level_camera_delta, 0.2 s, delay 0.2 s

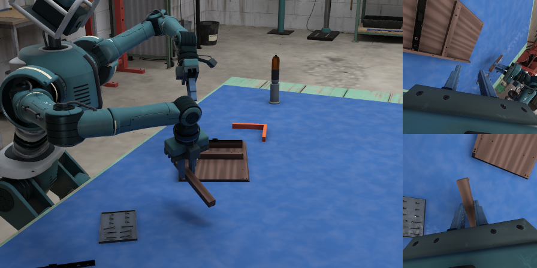R -50 643 1350, -3 95 30, 87 -13 48, 20. L -36 538 1665, 9 80 -59, 13 -60 -79, 40. Base. Camera 747, -1 37 93, 100 1 0

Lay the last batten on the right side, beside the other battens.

R496477593526446481480 L504504458484502497500 B500500500
